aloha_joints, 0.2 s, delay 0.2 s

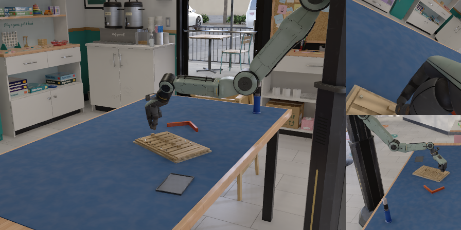R joints -43 30 62 -26 -65 47, 620 420 69, 0 0 -100, 100 3 0, 0, tips 19 50 147, 22 64 149, 8 52 81, -13 50 71. Torso joints 705. Base. Camera -989 1131 637, 86 -43 -28, -45 -89 -1
[-0.757, 0.515, 1.087, -0.448, -1.128, 0.822, 0.00, 0.019, 0.050, 0.147, 0.022, 0.064, 0.149, 0.008, 0.052, 0.081, -0.013, 0.050, 0.071, 0.705, 0.000, 0.000, 0.000]

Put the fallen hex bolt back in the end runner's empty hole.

[-0.755, 0.514, 1.120, -0.441, -1.158, 0.803, 0.00, 0.019, 0.043, 0.149, 0.022, 0.070, 0.150, 0.008, 0.052, 0.090, -0.013, 0.048, 0.079, 0.705, 0.000, 0.000, 0.000]
